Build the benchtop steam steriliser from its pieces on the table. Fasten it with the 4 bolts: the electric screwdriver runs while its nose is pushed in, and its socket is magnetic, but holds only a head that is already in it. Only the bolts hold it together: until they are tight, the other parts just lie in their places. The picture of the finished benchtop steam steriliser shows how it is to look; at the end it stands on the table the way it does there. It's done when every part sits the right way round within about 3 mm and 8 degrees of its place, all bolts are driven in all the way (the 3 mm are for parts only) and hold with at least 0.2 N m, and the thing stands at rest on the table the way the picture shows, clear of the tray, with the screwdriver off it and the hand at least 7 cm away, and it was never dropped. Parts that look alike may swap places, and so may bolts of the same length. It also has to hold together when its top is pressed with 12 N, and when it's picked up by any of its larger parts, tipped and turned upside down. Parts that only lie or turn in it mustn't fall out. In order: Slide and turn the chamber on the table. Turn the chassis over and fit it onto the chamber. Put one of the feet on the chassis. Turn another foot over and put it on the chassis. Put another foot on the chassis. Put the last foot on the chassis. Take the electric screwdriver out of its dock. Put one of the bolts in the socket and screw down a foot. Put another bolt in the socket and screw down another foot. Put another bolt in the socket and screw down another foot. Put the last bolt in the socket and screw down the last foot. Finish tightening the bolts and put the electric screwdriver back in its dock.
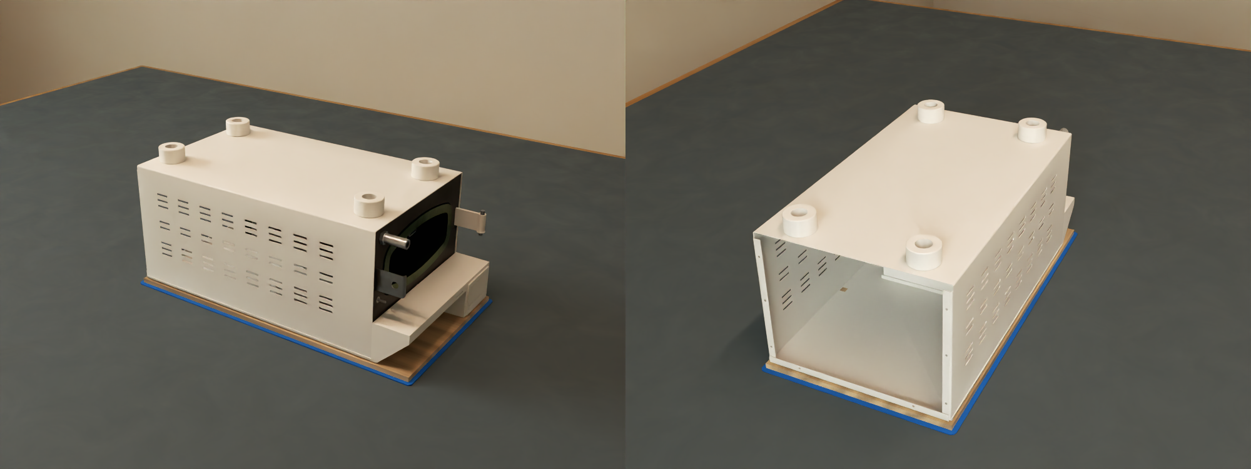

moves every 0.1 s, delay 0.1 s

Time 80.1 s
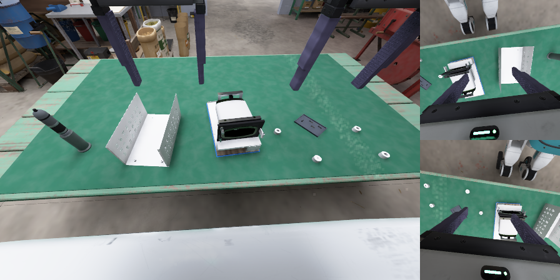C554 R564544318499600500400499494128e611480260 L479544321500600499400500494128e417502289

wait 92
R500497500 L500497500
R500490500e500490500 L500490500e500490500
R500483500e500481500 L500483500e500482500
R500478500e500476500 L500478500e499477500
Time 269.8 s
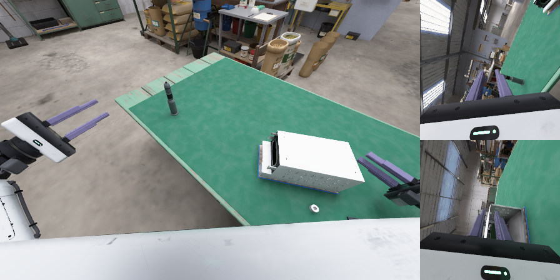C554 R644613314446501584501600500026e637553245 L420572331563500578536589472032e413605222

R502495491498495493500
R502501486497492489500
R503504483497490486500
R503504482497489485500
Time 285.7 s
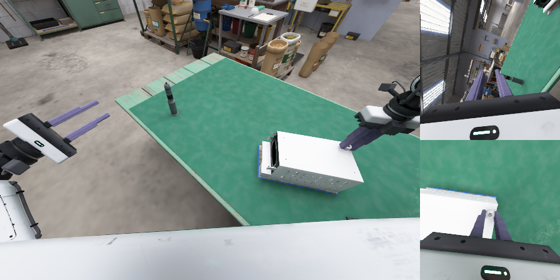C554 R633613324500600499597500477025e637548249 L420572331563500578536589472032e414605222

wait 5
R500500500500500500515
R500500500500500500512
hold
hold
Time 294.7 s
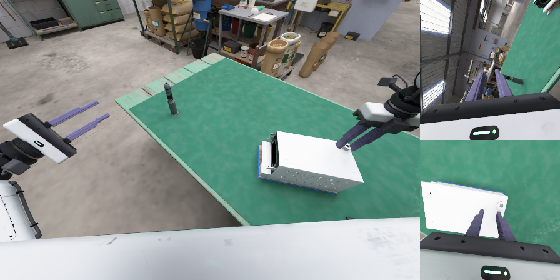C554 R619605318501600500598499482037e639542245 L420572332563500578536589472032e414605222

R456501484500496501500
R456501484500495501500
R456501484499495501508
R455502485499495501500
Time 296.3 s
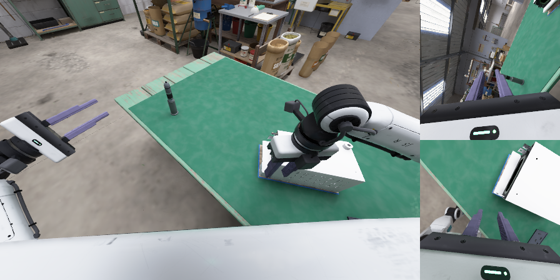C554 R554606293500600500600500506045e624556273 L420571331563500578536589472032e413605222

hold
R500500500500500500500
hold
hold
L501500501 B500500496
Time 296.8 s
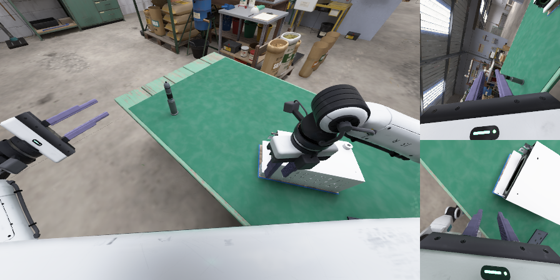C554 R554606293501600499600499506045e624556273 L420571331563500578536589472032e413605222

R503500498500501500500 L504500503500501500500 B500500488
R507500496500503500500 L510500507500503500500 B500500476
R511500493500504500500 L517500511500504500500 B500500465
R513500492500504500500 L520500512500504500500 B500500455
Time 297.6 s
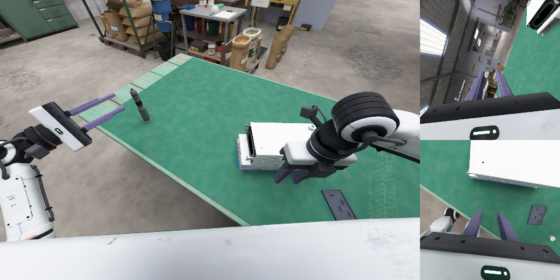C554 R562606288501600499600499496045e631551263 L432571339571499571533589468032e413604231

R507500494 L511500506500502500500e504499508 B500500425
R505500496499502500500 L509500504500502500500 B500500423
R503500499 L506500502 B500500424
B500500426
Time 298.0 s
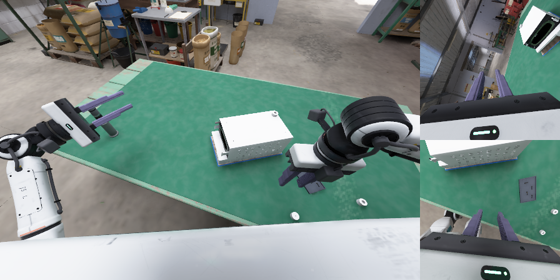C554 R564606286500600498600500493045e633550260 L436572341573499569532589467032e414605233

R499500500 L498500499 B500500429
R497500501501499500500 L494500497500499500500 B500500434
R495500503501498500500 L491500495500498500500 B500500442
R493500505500497500500 L488500493500497500500 B500500450
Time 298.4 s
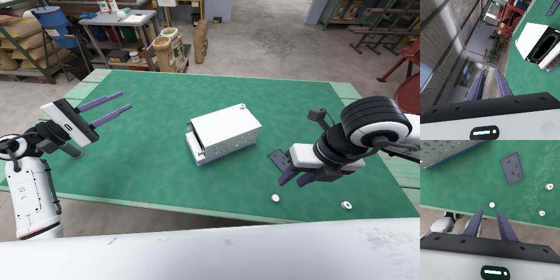C554 R563606287500600499600500494045e632550261 L434572340572499570532589468032e414605232

R492500507500497500500 L485500492500496500500 B500500459
R491500508500496500500 L484500491500496500500 B500500469
R489500508500496499500 L482500489500496500500 B500500480
R487500508500496499500 L480500488500496500500 B500500491
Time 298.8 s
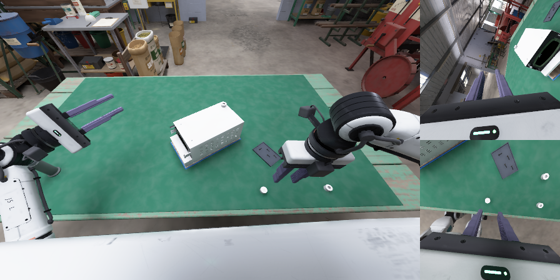C554 R558606290500600499600500500045e628554267 L427572336567499574534589470032e413605227

R488500509500495500500 L480500488500496500500
R490500507500496500500 L484500490500496500500
R494500504500498500500 L491500493
R497500502 L496500497500499500500
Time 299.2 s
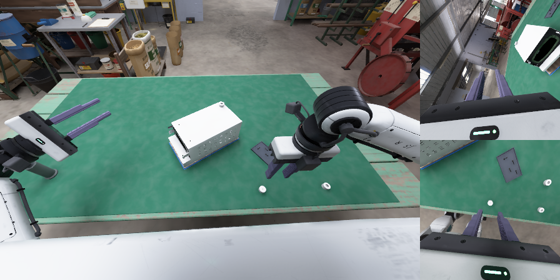C554 R554606293501600499600499506045e624557272 L420572332563500577535589471032e413605222

hold
R499500500 L499500500
hold
R500500500500499500500
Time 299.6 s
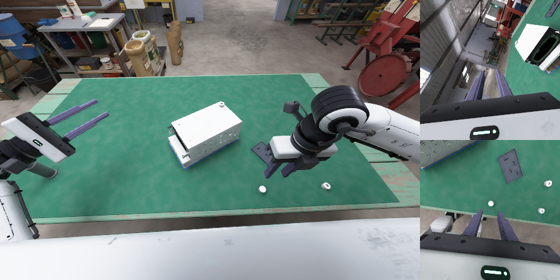C554 R554606293501600499600499506045e623557273 L420572332563500578536589472032e413605222

hold
R500500500
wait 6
R500504500500501500500
R501514500500504500500
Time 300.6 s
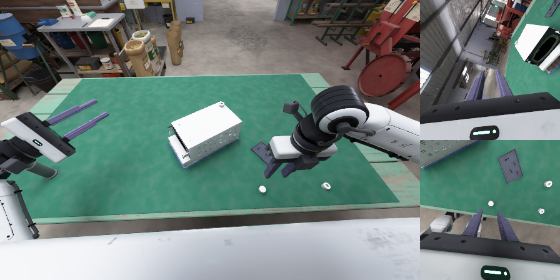C554 R554606293501600499600499506045e624557272 L420572332563500578536589472032e413605222

R502526500500507500500
R502537499500510500500
R502543499500512500500
R501545500500512500500
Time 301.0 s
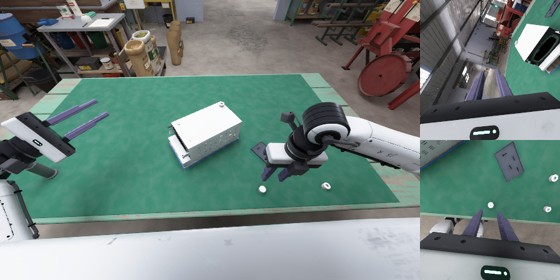C554 R554619293501600499600499494045e624562268 L420572332563500578536589472032e413605222

R501540500501510500500
R501529499501507500500
R501518499500505501500
hold
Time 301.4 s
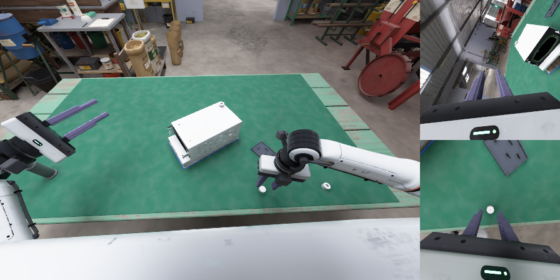C554 R555635293501600498598499480045e624567264 L420572332563500578535589472032e413605222

R501501500
R500499500501500500500
hold
hold
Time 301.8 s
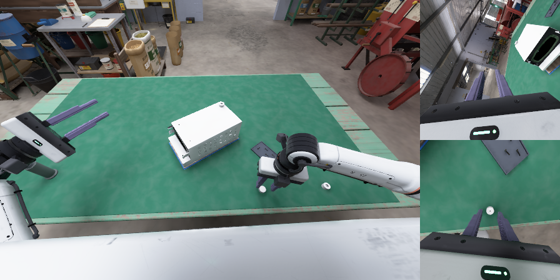C554 R555636293500600499598500479045e624567264 L420572332563500578535589472032e413605222

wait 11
R500502500
R501509500
R501517500
R501519500
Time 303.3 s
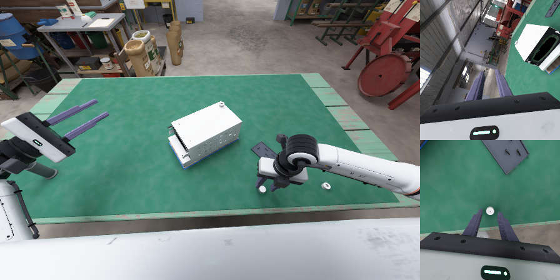C554 R555639293500600499598500479045e624568263 L420572332563500578536589472032e413605222

R500517499
R499510500
hold
hold
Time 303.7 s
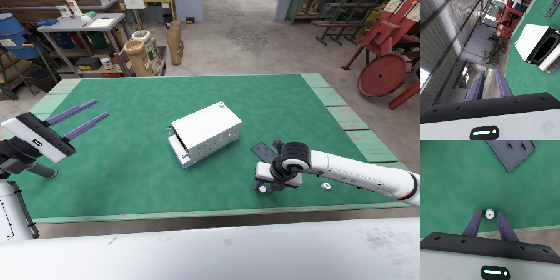C554 R555645293500600499598500479045e623569262 L420572332563500578536589472032e413605222

R501500500
hold
hold
R500500500500500499460
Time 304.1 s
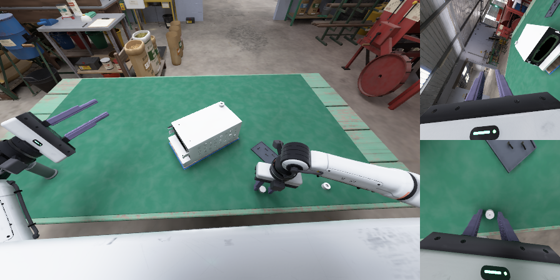C554 R555645293500600499598500479045e624569262 L420572332563500578536589472032e413605222

R500500500500500499460
R500500500500500500460
hold
R500500500500500500490
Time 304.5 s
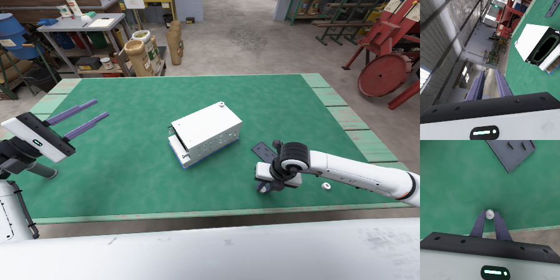C554 R555645293501600499598499479025e623570263 L420572332563500578536589472032e413605222

R500500500500500500490
R500500500500500500490
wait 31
R500498500 L501500500
R499489501500500501500 L508502498497502498500
R496479502500500503500 L516505497494505497500
R488478505500499509500 L524507496491507496500
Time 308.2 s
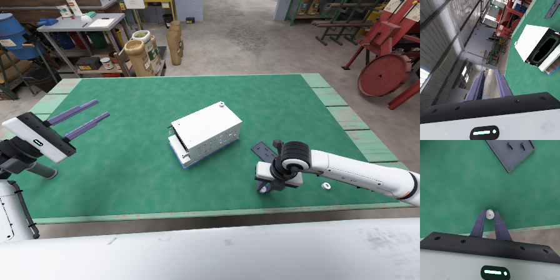C554 R555641293499600499598500479025e624568263 L422572331565501576537587468032e412604222

R481480508501498514500 L529508495488509494500
R477481510501498517500 L532509494487510493500
R475480510501497518500 L533508494487510493508
R475480511502497519500 L533508494487510494500
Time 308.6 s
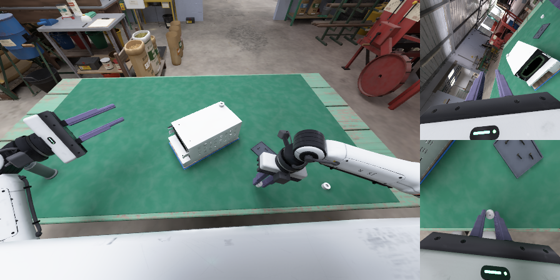C554 R546632296478598500596521482025e628563260 L435576329575507566538576448032e410603222

R475481511502498519500 L533509493487510494500
R476480511502498518500 L533508493486510493500e501500509
R476478511502498518500 L533507493486510493500
R476478511501498518500 L533506493487510493500
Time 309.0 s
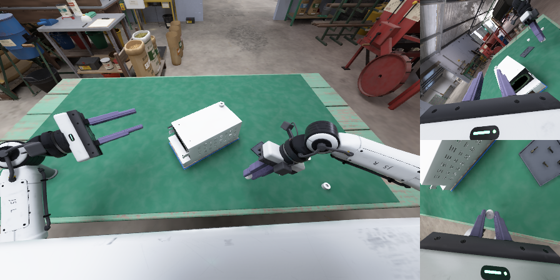C554 R535623301452588501587547486025e630561257 L450579326585511551536559428040e410603226

R477479511501497518500 L533506493487510493500
R476479510502497519500 L534507493487510493500
R477479510502498519500 L533508493487510494500
R477478510502498518500e497506501 L532507492487510494500
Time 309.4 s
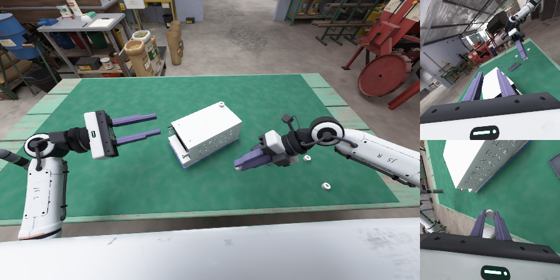C554 R525613306429571500571570490025e630563256 L465582323593510535529540413040e411603231

R477477510501498518500 L532506493487510493500
R477476511501498518500 L532506494487510493500
R477476510502497518500 L532506494487510494500e514503514
R478477510502497518500 L530506493487509494500
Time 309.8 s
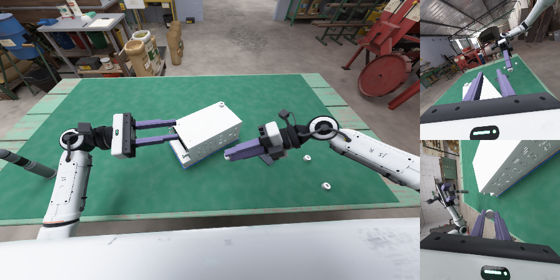C554 R515603311413549499549587494025e626569258 L479585320598506519517518403040e416604237

R479477511502498518500 L526506493488508494500
R480477510501498518500 L519504496491506496500
R481476510501498518500 L513502498494505497500
R481478509502498517500 L507501499
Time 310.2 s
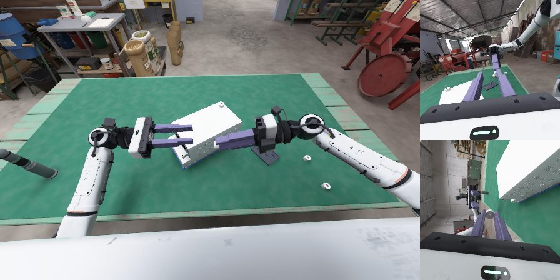C554 R506592315403523496523597497025e618579260 L489586318600500507507502400040e420605241

R483480508502498515500
R487485506501499512500
R491490504500499508500
R495495502500500504500
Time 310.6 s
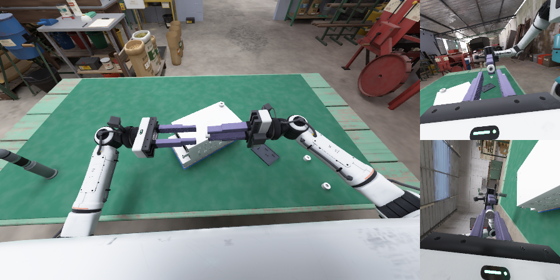C554 R499585318400503493503600500025e610586262 L491587318600499505505500400040e420605241

hold
hold
R500500500500500500500
hold
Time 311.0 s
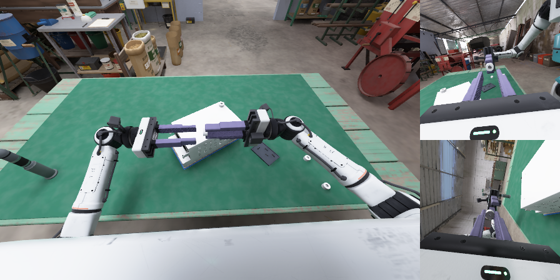C554 R498584319400500493500600500025e609587262 L491587318600499505505500400040e420605241

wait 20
L502498500
L507494500
L511491500
L512491500
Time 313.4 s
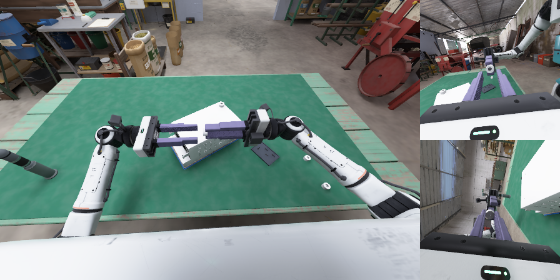C554 R498584319400500493500600500025e609587262 L493585318600499505505500400040e421605242

L511494501
L510497501
L508500500
L504500500
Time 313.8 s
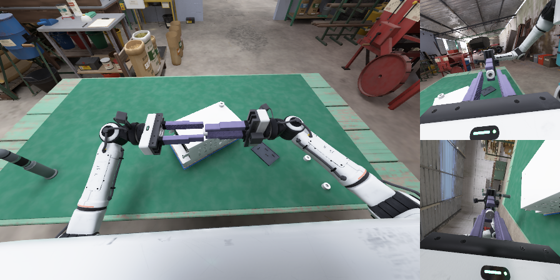C554 R498584319400500493500600500025e609587262 L498583318600499505505500400040e423605243

hold
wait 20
L500501500
L499502499
hold
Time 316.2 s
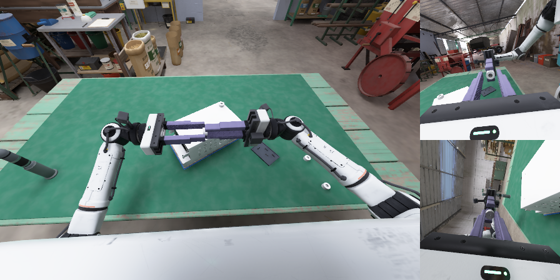C554 R498584319400500493500600500025e609587262 L498583318600499505505500400040e423605243

hold
L499500500
hold
hold
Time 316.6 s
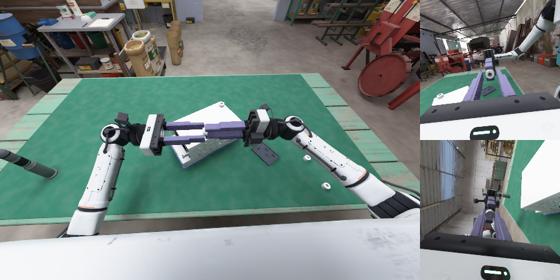C554 R498584319400500493500600500025e609587262 L497583318600499505505500400040e423605243

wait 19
L500500500500500500460
hold
hold
hold
hold
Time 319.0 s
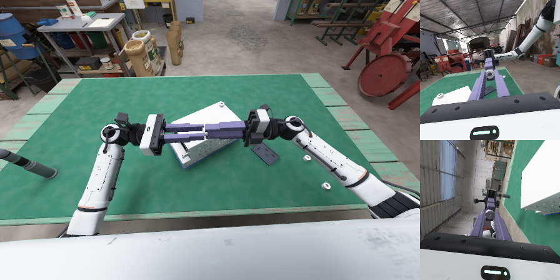C554 R498584319400500493500600500025e609587262 L497583318600499505505500400024e423605243

hold
hold
hold
hold
hold
hold
hold
hold
R500500500500500500515
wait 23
R503500500 L499500500
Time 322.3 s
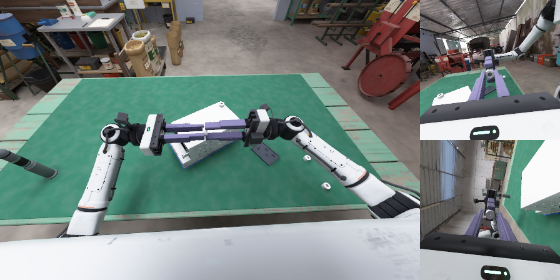C554 R498584319400500493500600500040e609587262 L497583318600499505505500400024e423605243

R512500500 L491501501500500502500
R522502500500500499500 L484503503500500505500
R532507499500500496500 L486505507499500510500
R540512497500500491500 L490508510499500515500e486489518
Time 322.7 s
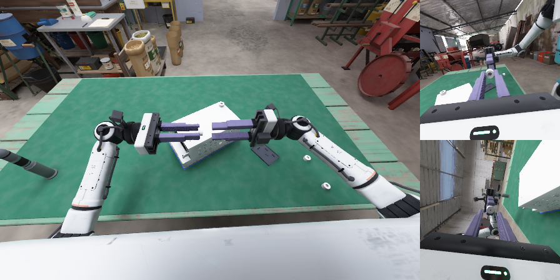C554 R507585319400503494503600500040e614584259 L492585320600507506506500400024e418603245

R542516494501500487500 L492510512499500518500
R541520492501499484500 L491510513499500518500
R541521492500499483500 L490510514499500518500
R541521492501500483500 L490510515499500518500
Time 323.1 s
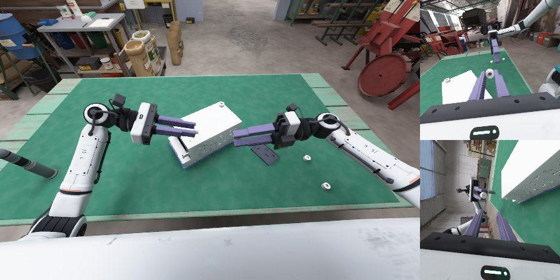C554 R526593316404526494526597501040e626572253 L489589325594534505505500400024e412597255

R541522491501500483500 L490510514500500518500
R541522491500499483504 L489510513500500518500
R542522491500499483500 L489510514499500518500
R543522491501500482500 L489509514499500518500
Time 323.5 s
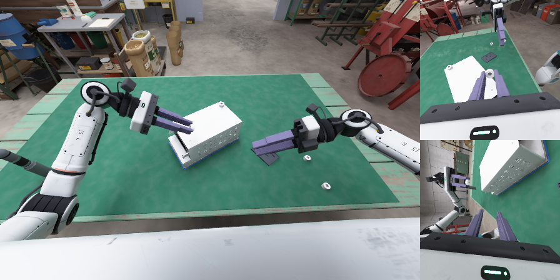C554 R544603312414550494550587502040e634559248 L484594331581558504505500400024e408588265

R544521490501500482500 L489509513499500518500
R544520490501500483500 L488509513500500517500e504483521
R543520491501500483500 L488509513500500517500
R543520492500500483500 L488508513499500518500
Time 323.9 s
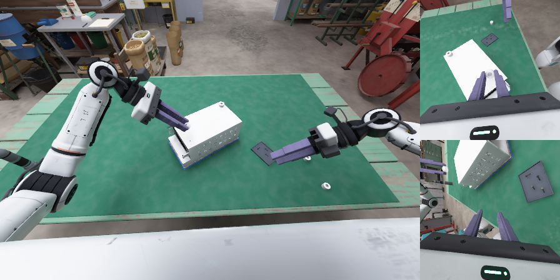C554 R564612308430571496571570503044e639546243 L479598337563578503504500400024e409580275

R544520492500500482500 L487507513499500518500
R545520492500500482500 L488507514500500518500e505477520
R545519492501500483500 L488507514500500518500e503474519
R545519492501500483500 L487507513499500518500e504472518
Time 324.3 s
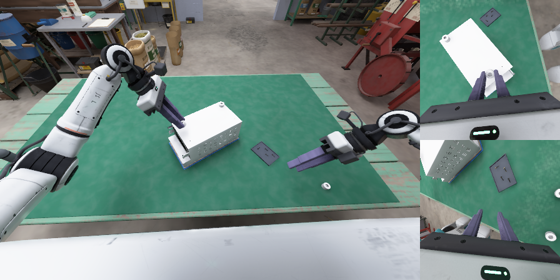C554 R584621305451587497587549504044e640536240 L474601343539592501504500400024e411570284

R544520491501500482500 L487506513499500518500e507473517
R544520491501500482500 L487506513500500517500e509474516
R545518490500500483500 L487505512500500516500
R545517490500500483500 L489504511500500515500e514481512
